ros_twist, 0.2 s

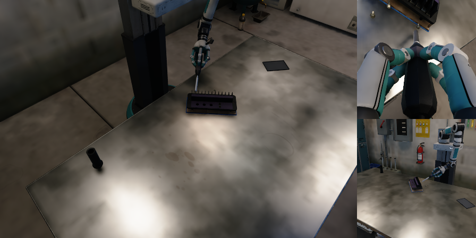R 389 8 102, 47 -71 -53, -88 -39 -26, 27, tips 0 -20 146, 20 -6 146, 13 19 146, -13 18 147, -20 -6 146. Base. Camera 1103 -917 973, -45 47 -76, 73 69 -1

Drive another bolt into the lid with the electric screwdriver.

twist: {linear: {x: -0.003, y: -0.004, z: 0.001}, angular: {x: 0.00, y: 0.00, z: 0.02}}
gripper: {position: 0.012}
thumb: {thumb_x: 0.000, thumb_y: 0.000, thumb_z: 0.000}
index: {index_x: 0.000, index_y: 0.000, index_z: -0.005}
middle: {middle_x: 0.000, middle_y: 0.000, middle_z: 0.005}
ring: {ring_x: 0.000, ring_y: 0.000, ring_z: -0.005}
little: {little_x: 0.000, little_y: 0.000, little_z: 0.000}
cmd_vel: {linear: {x: 0.000, y: 0.000}, angular: {z: 0.00}}
